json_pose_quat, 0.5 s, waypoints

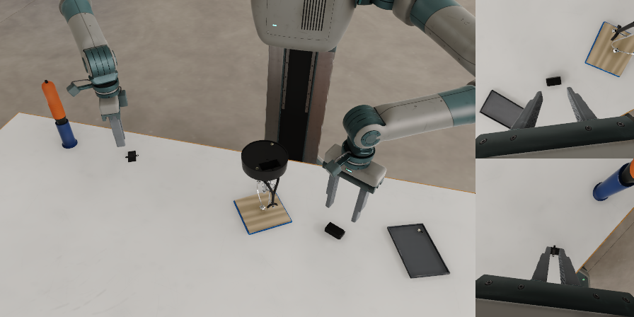R 462 -455 834, 0 1 -100, -89 -46 -1, 20. L 573 203 840, 0 0 -100, -43 -90 0, 61. Base. Camera 1274 125 1626, -71 -19 -68, -26 97 -1
{"right": {"position": [0.462, -0.455, 0.834], "rotation": [0.003, -0.855, 0.519, -0.001], "gripper": 0.020}, "left": {"position": [0.573, 0.203, 0.840], "rotation": [0.000, 0.975, -0.223, -0.002], "gripper": 0.061}, "base": [0.000, 0.000, 0.000]}

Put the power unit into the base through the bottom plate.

{"left": {"position": [0.589, 0.196, 0.792]}}
